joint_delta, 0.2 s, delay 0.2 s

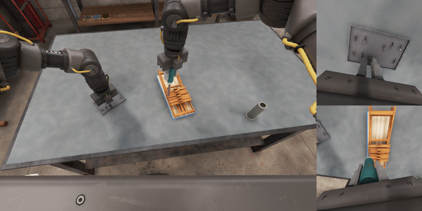R joints 105 2 -118 80 -65 18 -41, 571 -55 199, 2 0 -100, 50 -86 1, 35. L joints 86 26 -124 86 -54 -2 12, 535 253 15, 0 0 -100, 66 -75 0, 12. Torso joints 755. Base. Head 0 58. Camera 119 0 677, 53 0 -85, 0 -100 0

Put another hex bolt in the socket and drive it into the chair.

R498502500503501497501465 L500500500501500499500500 B500500500
